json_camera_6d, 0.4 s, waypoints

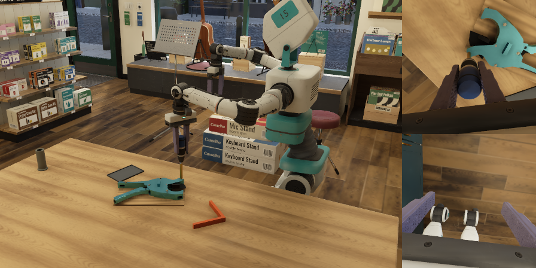R 81 -218 2189, -1 93 37, 46 -32 83, 128. L -85 65 1681, -1 93 37, -84 20 -51, 35. Base. Camera 868, 1 -93 -37
{"right": {"position": [0.081, -0.218, 2.189], "rotation": [-0.887, -0.182, 0.424, 0.461, -0.324, 0.826], "gripper": 0.128}, "left": {"position": [-0.085, 0.065, 1.681], "rotation": [0.547, 0.314, -0.776, -0.837, 0.198, -0.510], "gripper": 0.035}, "base": [0.000, 0.000, 0.000]}

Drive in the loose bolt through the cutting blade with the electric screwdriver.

{"right": {"position": [0.080, -0.218, 2.188], "rotation": [-0.887, -0.181, 0.424, 0.461, -0.325, 0.826], "gripper": 0.128}, "left": {"position": [-0.085, 0.071, 1.683], "rotation": [0.548, 0.317, -0.774, -0.837, 0.203, -0.509], "gripper": 0.025}, "base": [0.000, 0.000, 0.000]}
